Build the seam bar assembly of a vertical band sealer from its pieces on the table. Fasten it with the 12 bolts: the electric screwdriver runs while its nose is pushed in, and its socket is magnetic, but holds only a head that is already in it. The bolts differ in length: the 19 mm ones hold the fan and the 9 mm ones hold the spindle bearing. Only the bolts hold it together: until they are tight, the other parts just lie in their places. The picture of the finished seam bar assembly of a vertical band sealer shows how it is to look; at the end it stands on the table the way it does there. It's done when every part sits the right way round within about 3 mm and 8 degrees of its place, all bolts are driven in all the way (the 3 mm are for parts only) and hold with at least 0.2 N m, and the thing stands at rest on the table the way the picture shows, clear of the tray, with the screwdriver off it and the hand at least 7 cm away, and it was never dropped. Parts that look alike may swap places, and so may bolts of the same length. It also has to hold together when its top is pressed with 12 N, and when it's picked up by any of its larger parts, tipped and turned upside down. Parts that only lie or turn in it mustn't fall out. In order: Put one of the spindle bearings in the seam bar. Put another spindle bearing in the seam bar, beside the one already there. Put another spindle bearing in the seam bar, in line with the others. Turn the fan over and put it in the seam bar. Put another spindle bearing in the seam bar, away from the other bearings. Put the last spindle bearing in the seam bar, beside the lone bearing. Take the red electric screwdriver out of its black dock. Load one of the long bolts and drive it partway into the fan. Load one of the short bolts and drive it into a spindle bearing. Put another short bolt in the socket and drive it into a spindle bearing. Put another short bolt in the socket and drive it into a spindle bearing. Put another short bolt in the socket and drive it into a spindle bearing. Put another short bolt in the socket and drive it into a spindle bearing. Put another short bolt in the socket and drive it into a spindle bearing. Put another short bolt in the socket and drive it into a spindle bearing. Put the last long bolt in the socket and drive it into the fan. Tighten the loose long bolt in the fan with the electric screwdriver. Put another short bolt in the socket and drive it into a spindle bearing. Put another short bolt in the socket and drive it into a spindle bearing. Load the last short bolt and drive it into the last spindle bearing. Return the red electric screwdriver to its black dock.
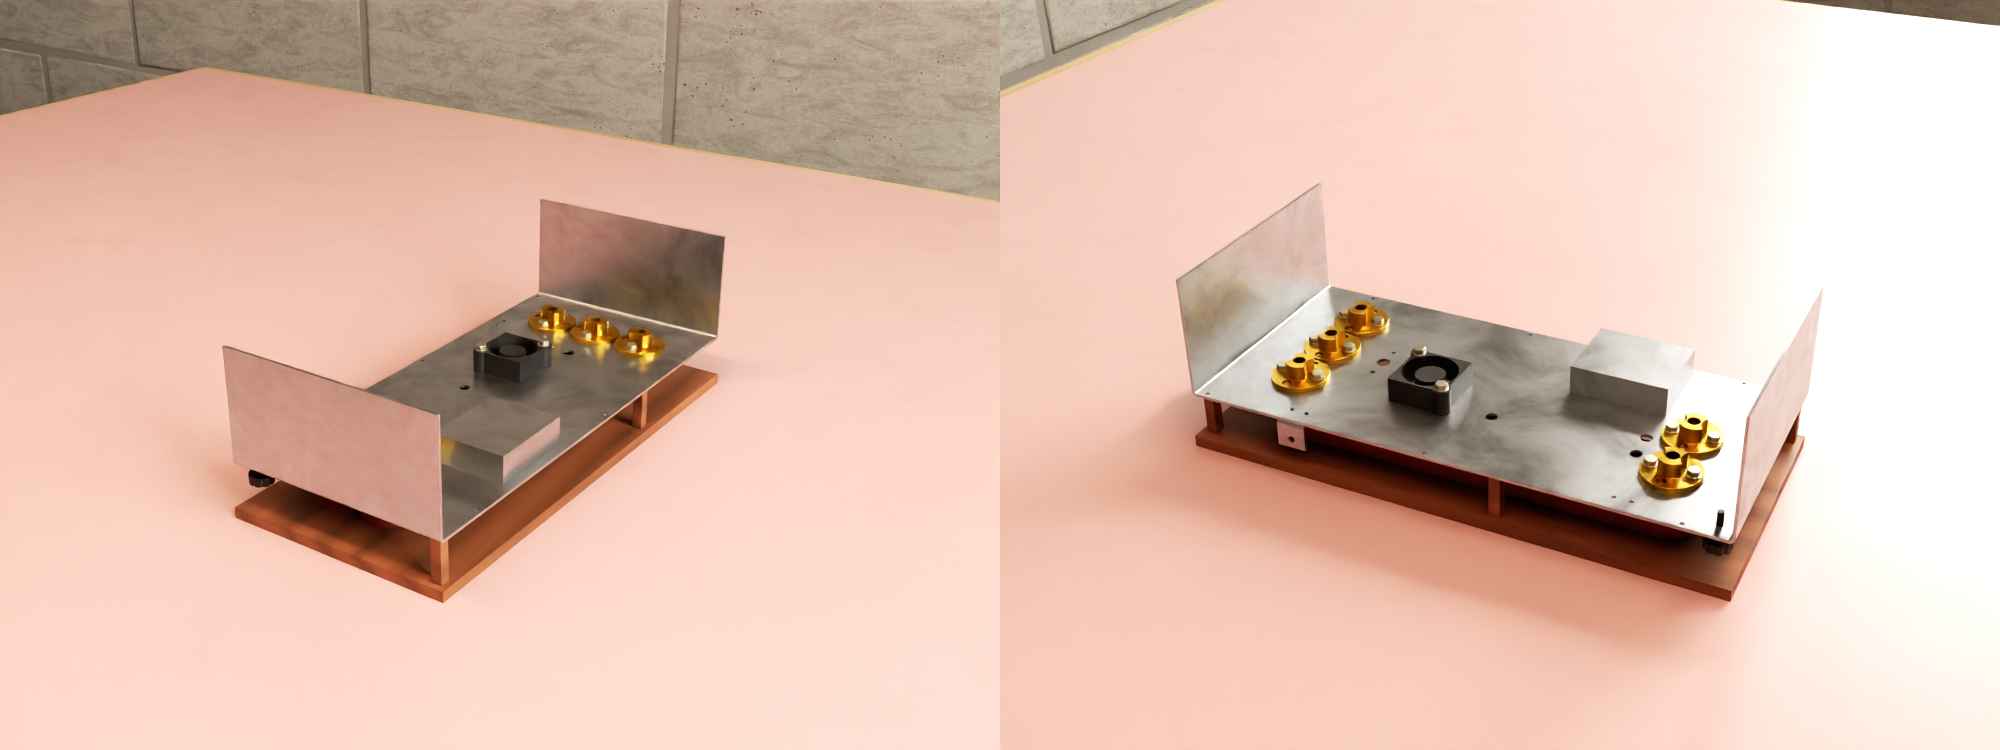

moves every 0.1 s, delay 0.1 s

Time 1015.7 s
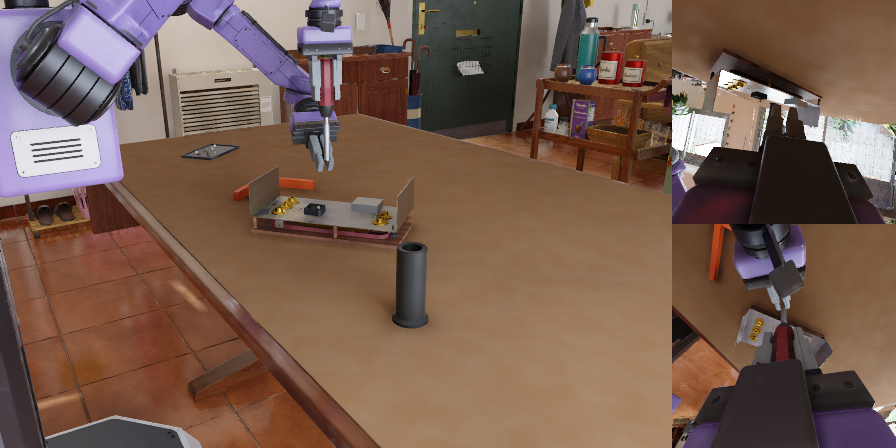C521 R495548540500600499596500529028e464474464 L494582541524558422596500529010e416496579

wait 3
L499500502
L498500504
R500497500 L497500509
R500496500 L495500513
R499494499500501500500 L491500519501501500500
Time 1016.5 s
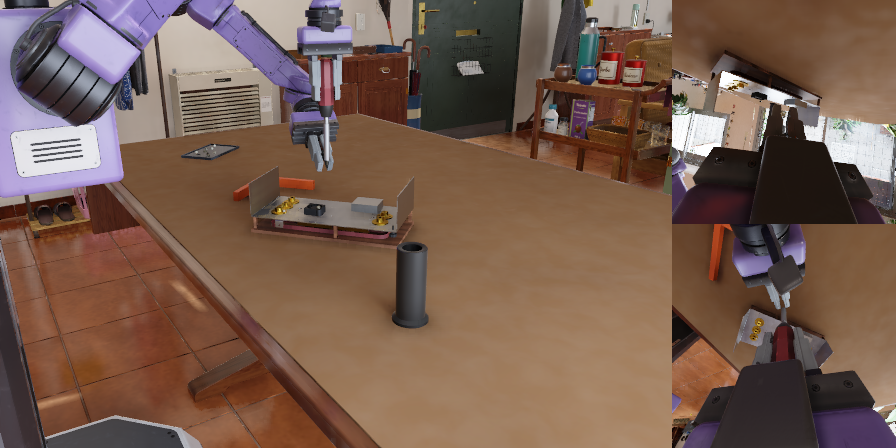C521 R495548540500600499596500529028e464474464 L493582543524558422596500529010e416496580

R497493497500504500500 L486500525503502501500
R493493492500510500500 L479502533507505502500
R489495487500517500500 L471503541510507503500
R484500480500525500500 L464505548514509503500e489484501
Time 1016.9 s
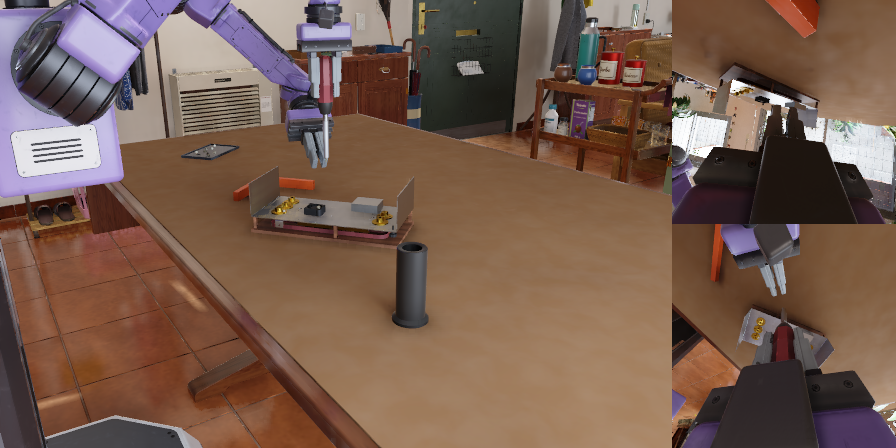C521 R494546539500600500597500523028e462472462 L488582551521562424597500526010e413494583

R480505474500532500500 L458506554516511503500
R477508470500537500500 L456506556518512503500
R476509469499539500500 L456506556519512503500
R476510469499540500500 L455507557519512503500
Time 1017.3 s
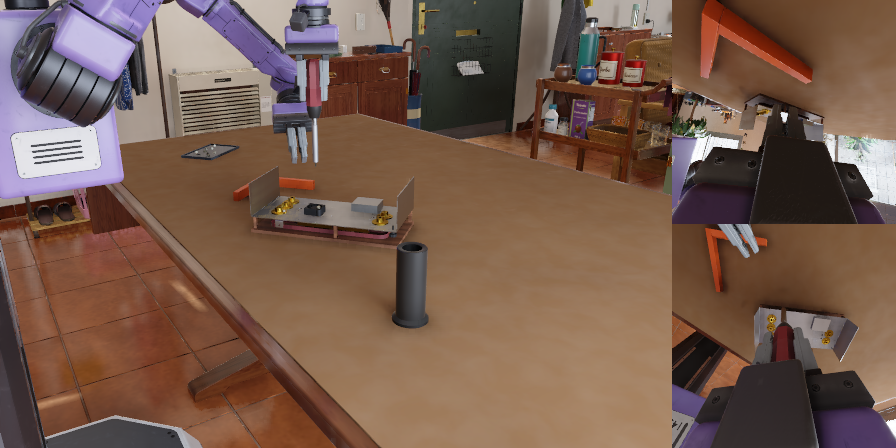C521 R488548530500600500599500487028e455465456 L475584568511575435599499515010e409488583

R476511469499540501500 L455508558519512502503
R476511469500540501500e473481487 L454509559519513501500e492484496
R476510470500540500500 L455508559519513501496
R476511471500539500500 L455507559520513500500
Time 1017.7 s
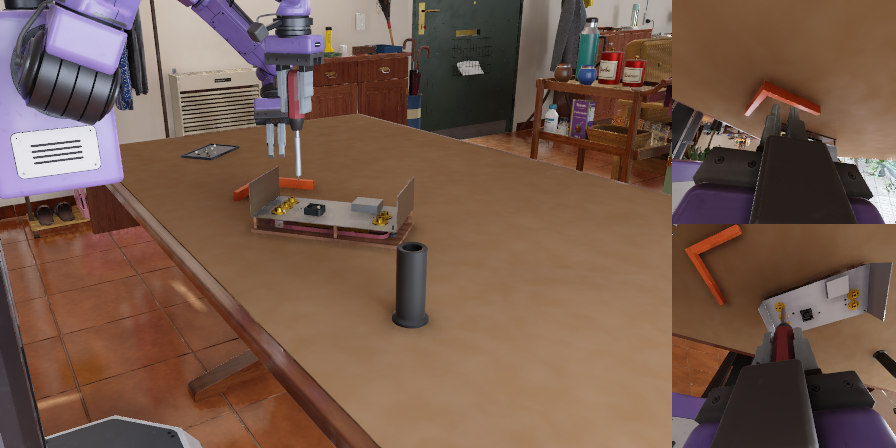C521 R480552520499600500583501445028e446458452 L461587587502587451600499501012e405483582

R477512472499537500500 L456506558520512499500
R481513476499531500500 L457505559520512498500
R485512480500525500500 L458505558519512498500
R490512487500516500500 L458505558519512498500
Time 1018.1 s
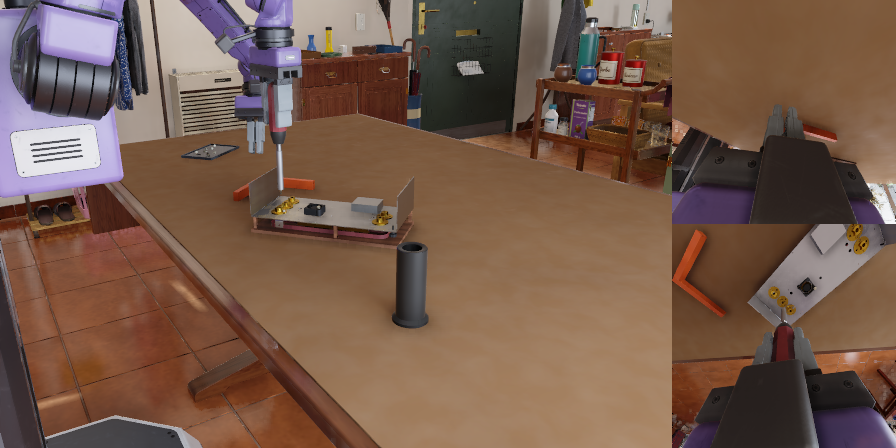C521 R472556511499600500555500417028e437455451 L446589606498596471599498488008e402479582

R494511492500509500500 L459506558519512497500
R497509496 L458506558519513496500
L458505558519513495500
R499503500 L457504558519513495500
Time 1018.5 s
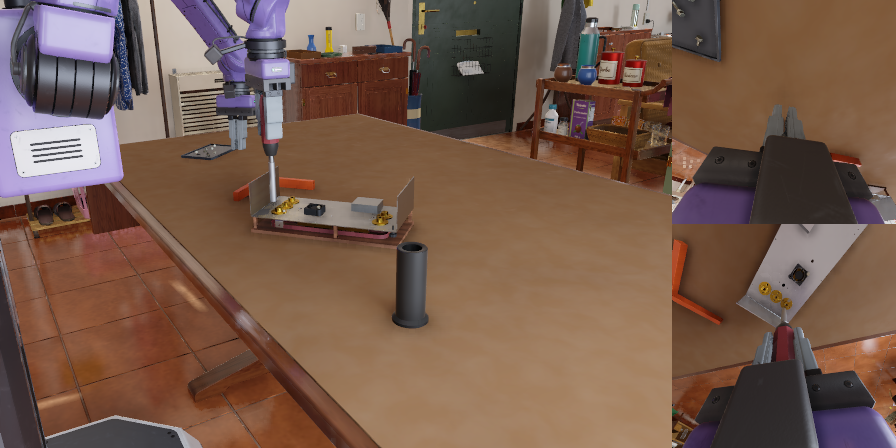C521 R470560509499600500545500411028e435455452 L433591625499600491597499474008e396476585

L457503557519512494500
L457503557519512493500
L459503556518512493500
L463505551516511493500
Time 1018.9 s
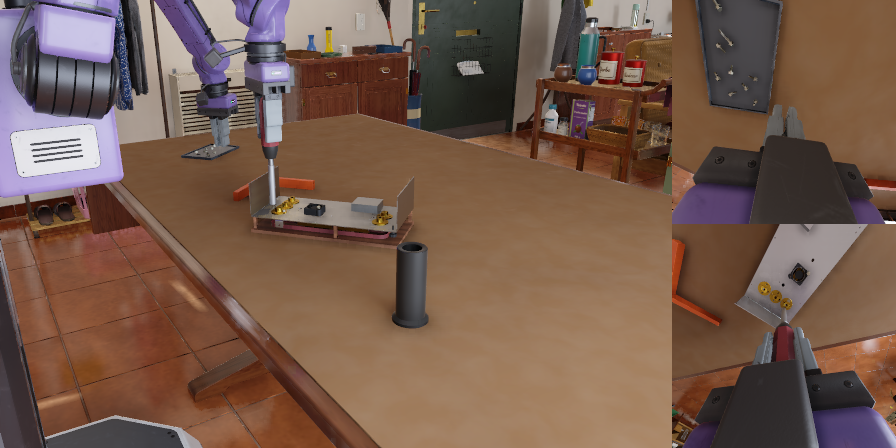C521 R470561509499600500545500411028e435455452 L419593643506599511592498461008e387475590

L469506544514509494500
L477507532510506495500
L485508522507504497500
L492507512
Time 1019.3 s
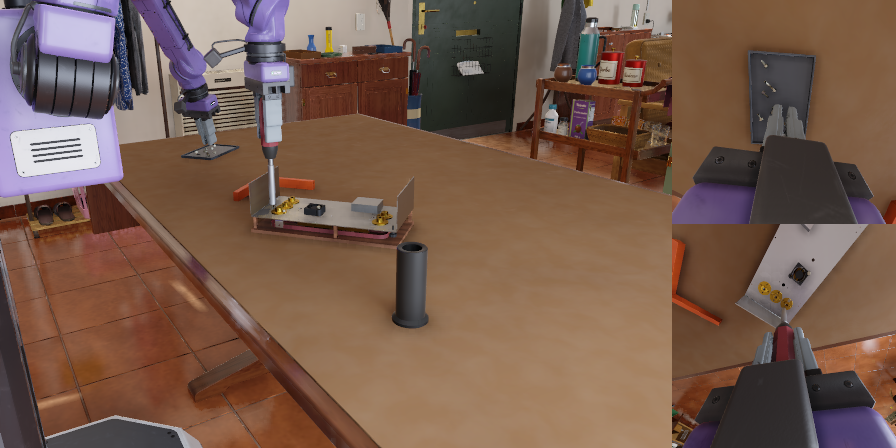C521 R470561509499600500546500411028e435455452 L409595657515596523588498452008e378477597

L497506506
L500504502
L501502501501500500500
hold
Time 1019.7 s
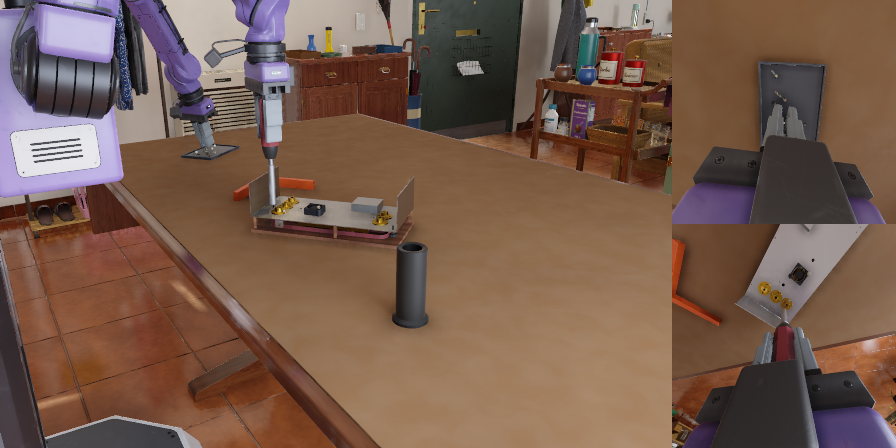C521 R470561509499600500546500411028e435455452 L408597659515595525587499451008e377478599

hold
hold
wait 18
R500501499
R500502499
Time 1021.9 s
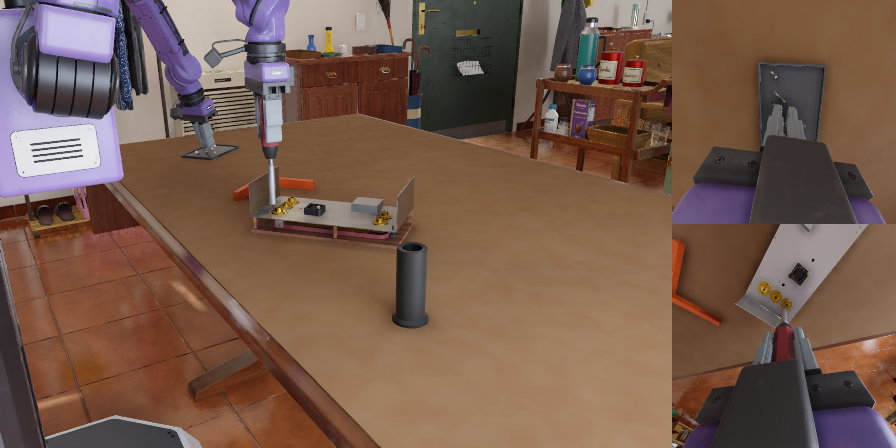C521 R470561509499600500546500411028e435455452 L408597659515595526587499451008e378478598

R500503499
R499502500
hold
R499501499
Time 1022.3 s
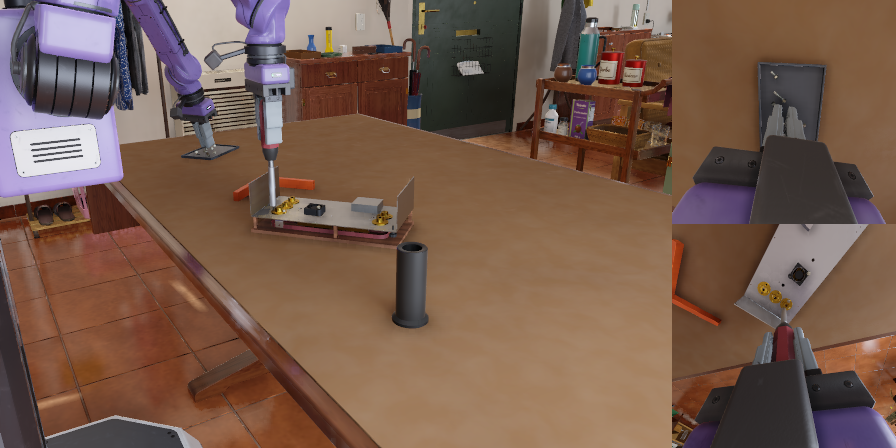C521 R470562509500600500546500411028e436455453 L408597659515595526587499451008e378478598

hold
R501500499
R502500499500501501500
R502500500
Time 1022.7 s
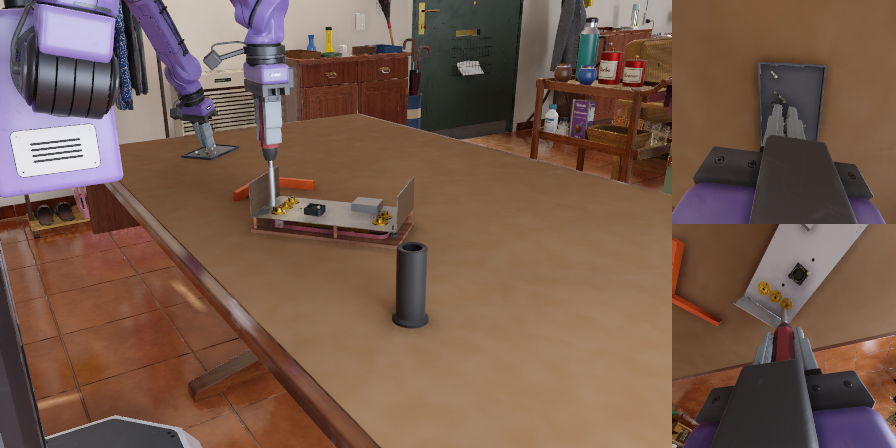C521 R470562509499600500545500411028e436455452 L408597659515595526587499451008e378478598

R501500502
hold
R498500502
R497499501
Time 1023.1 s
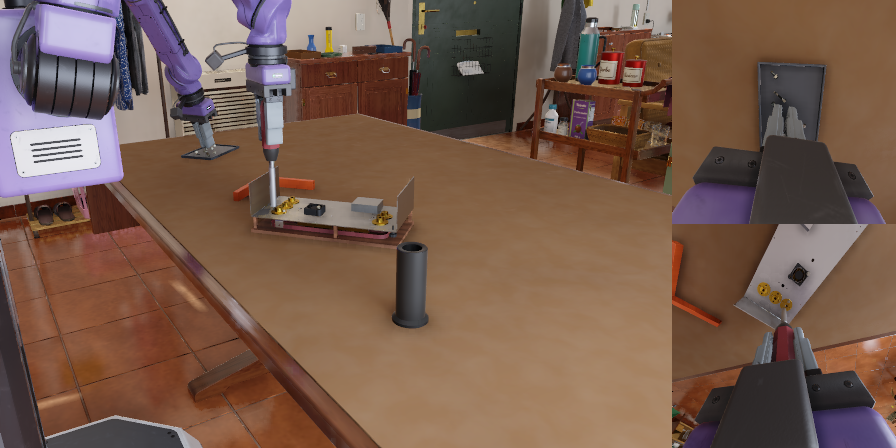C521 R471562509499600500545500411028e436455453 L408597659515595526587499451008e378478598

R497499500
R498499498
R499500497
hold
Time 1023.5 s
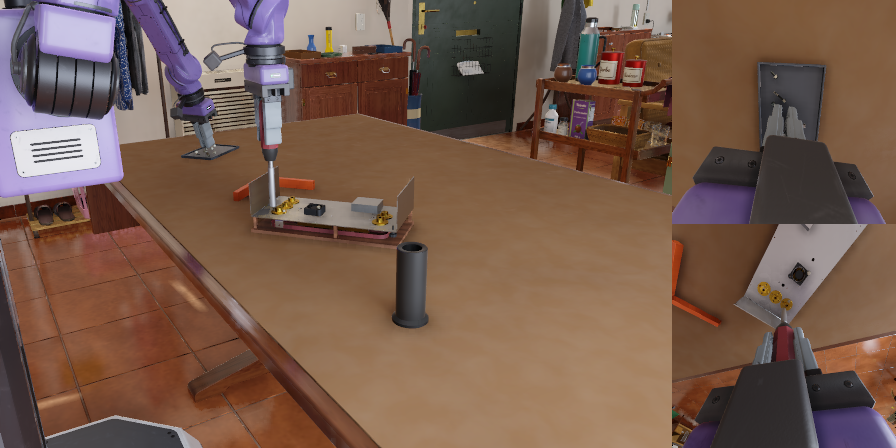C521 R470562509500600500545500411028e435455453 L408597659515595526587499451008e378478598

R501501498
R501500500
R500500501
hold
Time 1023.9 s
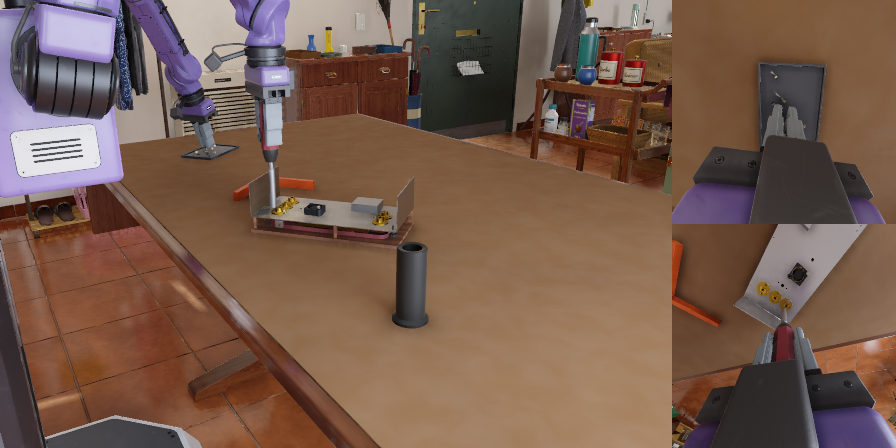C521 R470562508499600500545501411028e436455453 L408597659515595526587499451008e378478598

R499500501
hold
hold
hold
hold
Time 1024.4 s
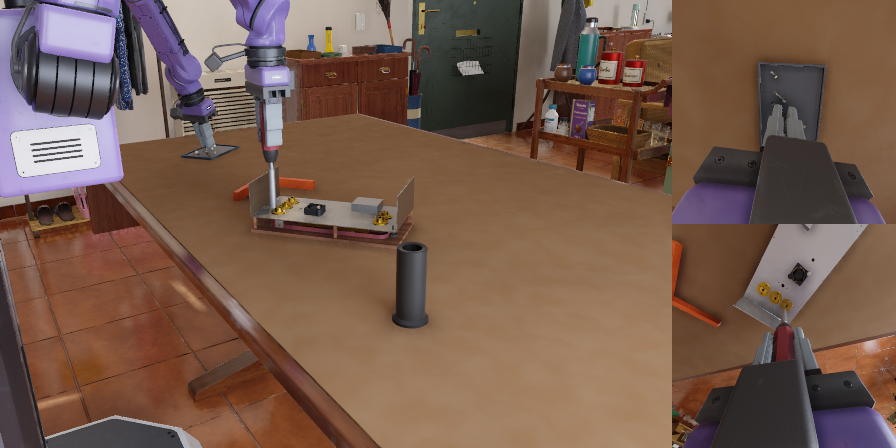C521 R470562509499600500545500411028e436455453 L408597659515595526587499451008e378478598

Re492500505
hold
hold
hold
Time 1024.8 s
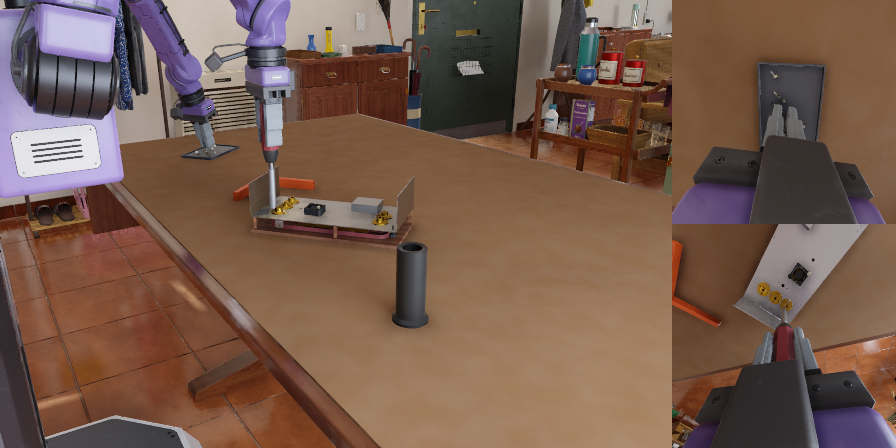C521 R470562509499600500545500411028e434455455 L408597659515595526587499451008e378478598

hold
R500503500
R499507500
R499510500
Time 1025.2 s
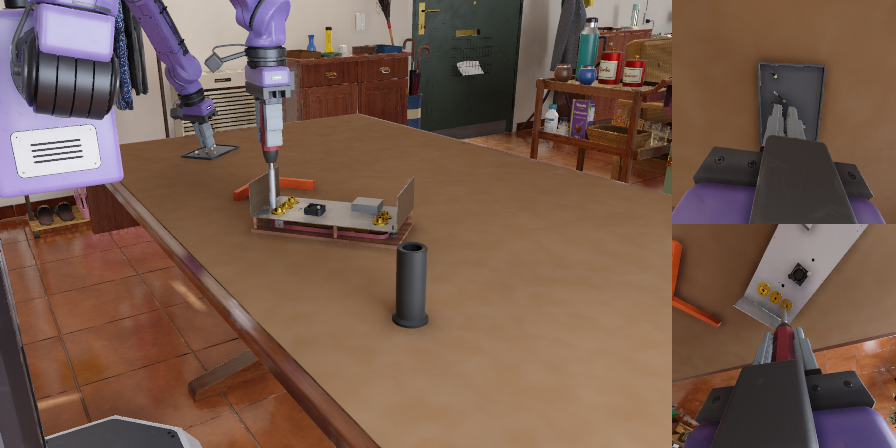C521 R470563509499600500545500411028e434455455 L408597659515595526587499451008e378478598

R499512500
R499509500
R500506500
hold
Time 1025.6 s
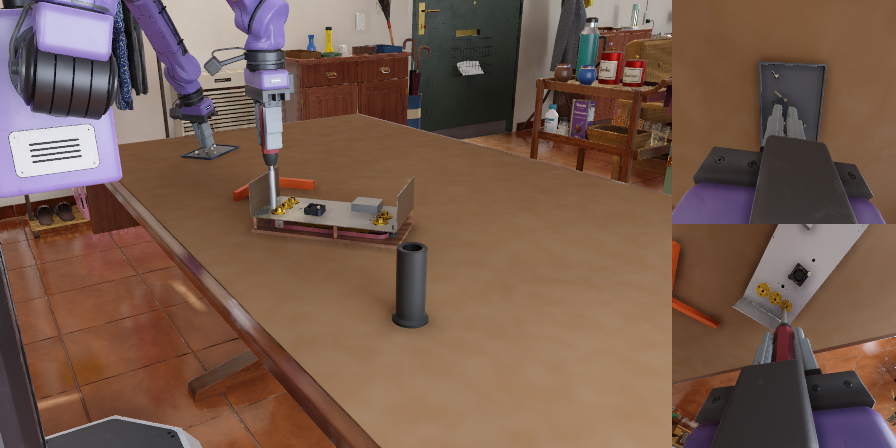C521 R470564509500600500545499411028e434455456 L408597659516595526587499451008e378478598

hold
hold
R499505499
hold
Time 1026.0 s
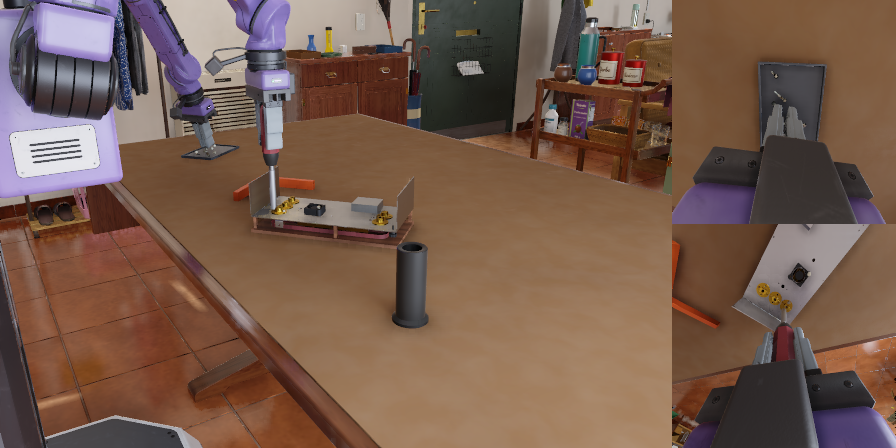C521 R470564509500600500545500411028e434455456 L408597659516595526587499451008e378478598

hold
R499506500
hold
hold
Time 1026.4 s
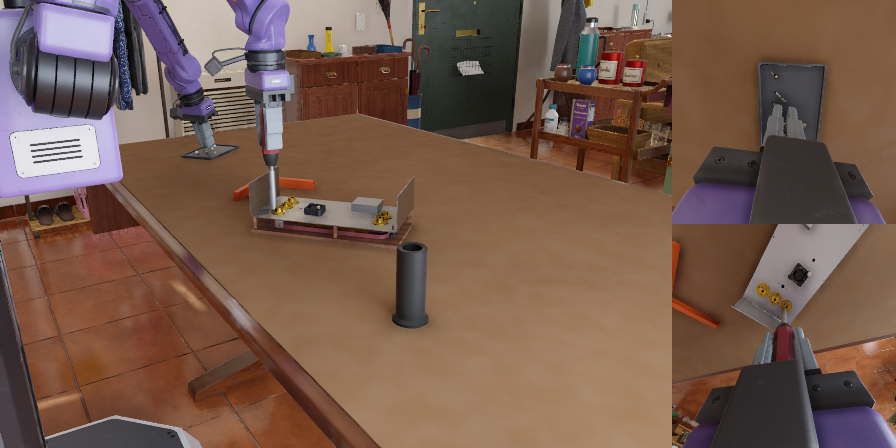C521 R470564509500600500545500411028e434455456 L408597659516595526587499451008e378478598

hold
R500505500
hold
hold
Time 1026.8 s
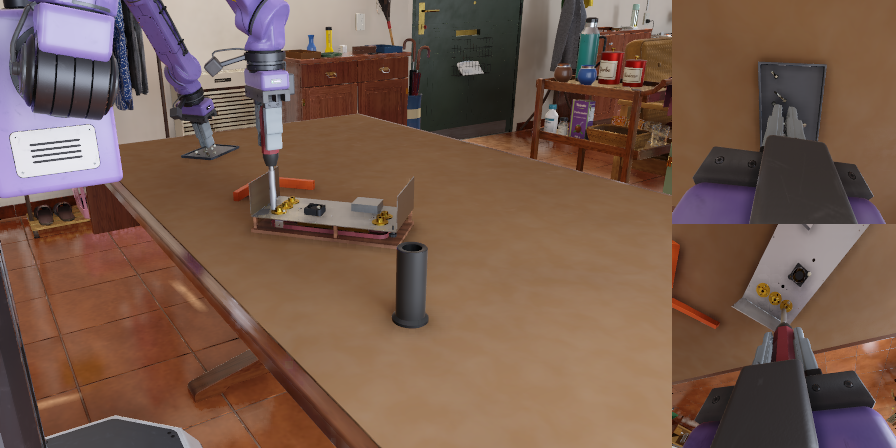C521 R470564509500600500545500411028e434455456 L408597659516595526587499451008e378478598

R499505500
R499506500
hold
hold
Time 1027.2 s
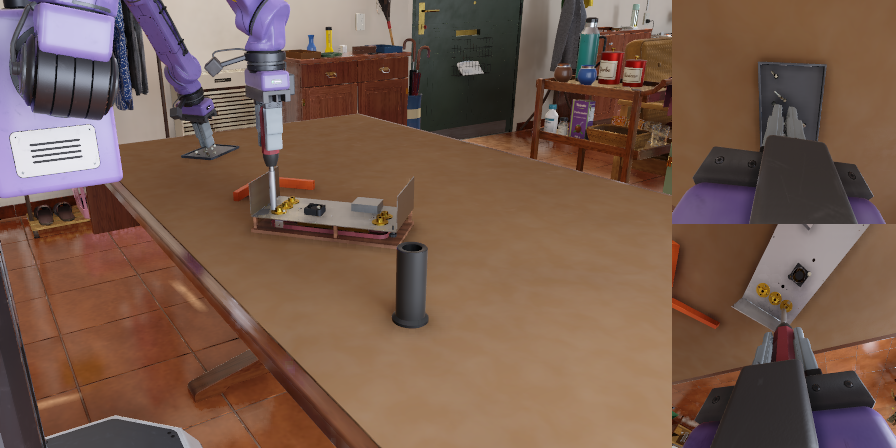C521 R470564509500600500545500411028e434455456 L408597659516595526587499451008e378478598

hold
hold
hold
hold
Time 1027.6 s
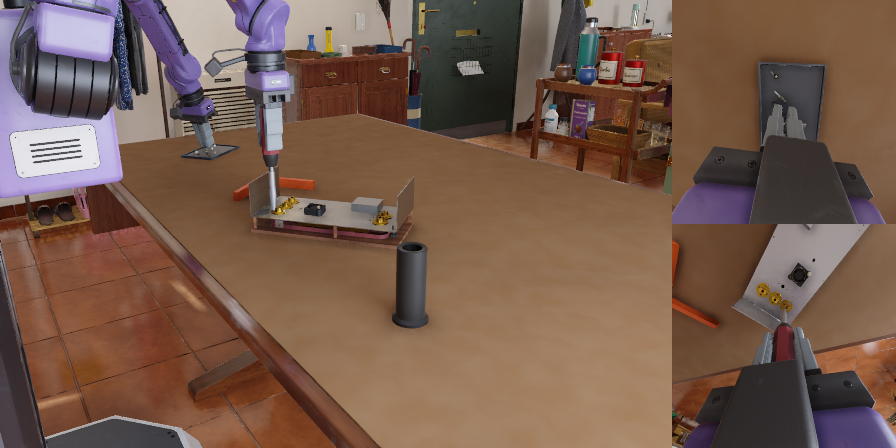C521 R470564509500600500545500411028e434455456 L408597659516595526587499451008e378478598

hold
hold
hold
hold
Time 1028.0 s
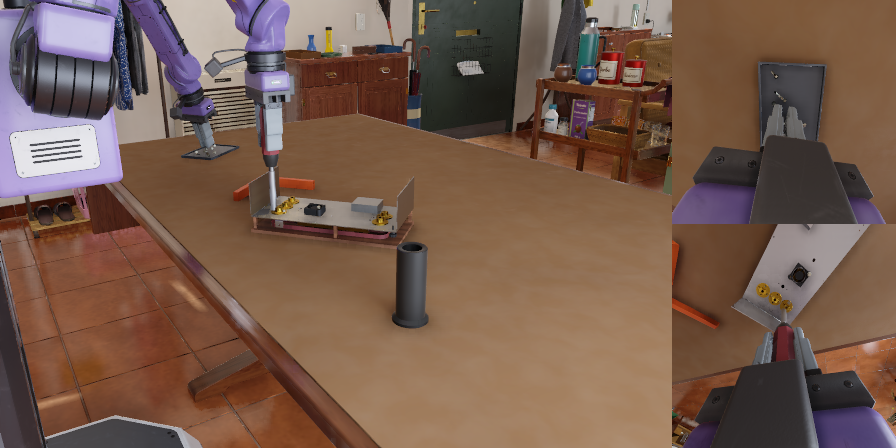C521 R470565509500600500545500411028e434456456 L408597659516595526587499451008e378478598

R499506500
hold
hold
hold
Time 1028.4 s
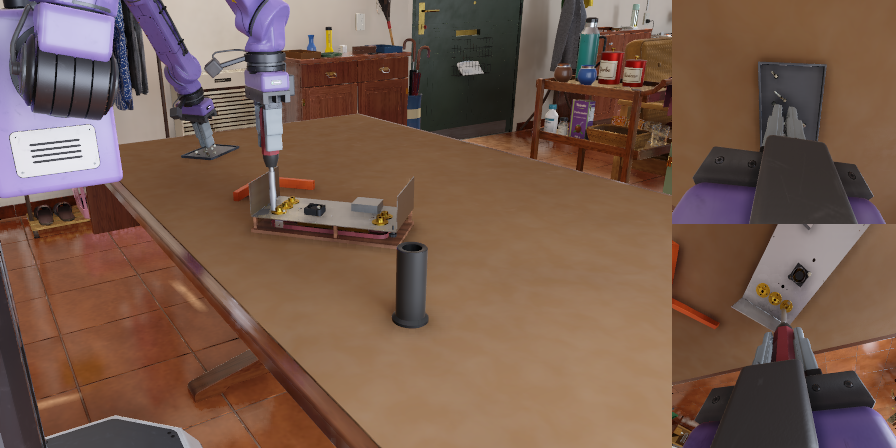C521 R470565509500600500545500411028e434456456 L408597659516595526587499451008e378478598

hold
hold
hold
hold
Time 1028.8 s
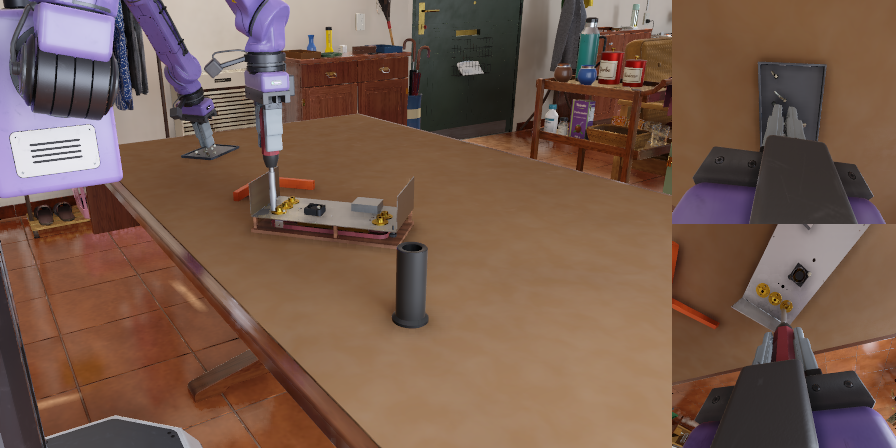C521 R470565509500600500545500411028e434456456 L408597659516595526587499451008e378478598

hold
hold
hold
hold
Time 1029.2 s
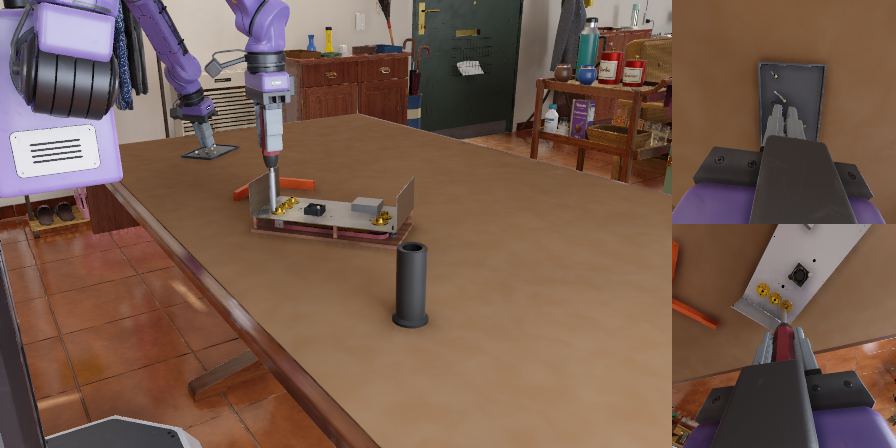C521 R470565509500600500545500411028e434456456 L408597659516595526587499451008e378478598

R499506500
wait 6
Re497501507
hold
hold
hold
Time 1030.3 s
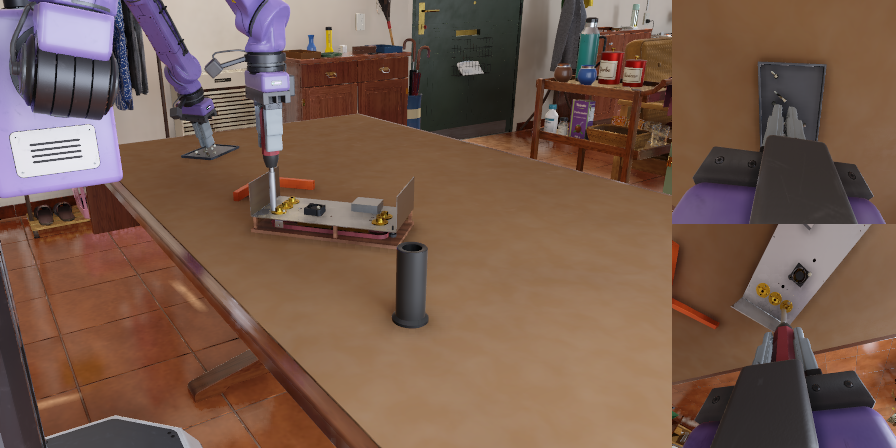C521 R470565509500600500545500411028e433455458 L408597659516595526587499451008e378478598

hold
R500504500
R500503500
R499500500
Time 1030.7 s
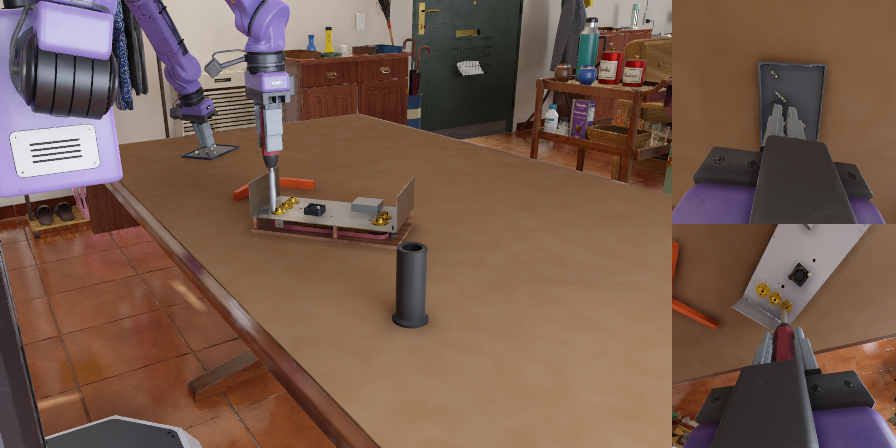C521 R470565509500600500545500411028e433455458 L408597659516595526587499451008e378478598

R499497500
R498494499
R498492499
R499490500
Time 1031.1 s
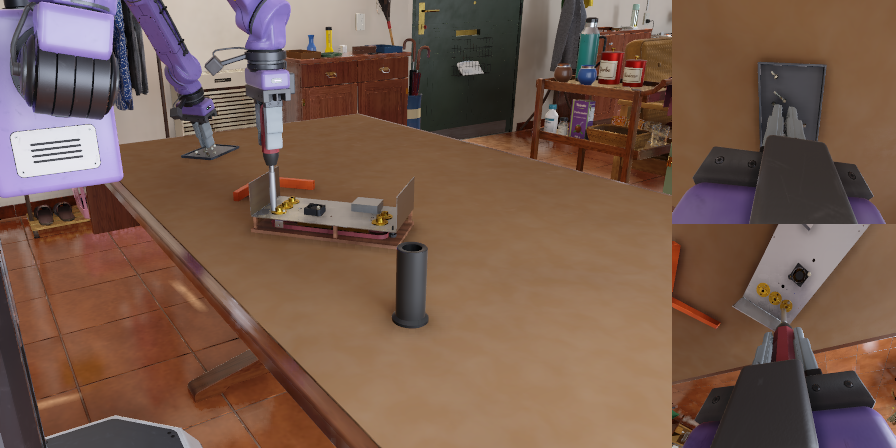C521 R470564509500600500545500411028e432455456 L408597659515595526587499451008e377478598

R499487500
R500490500
hold
hold
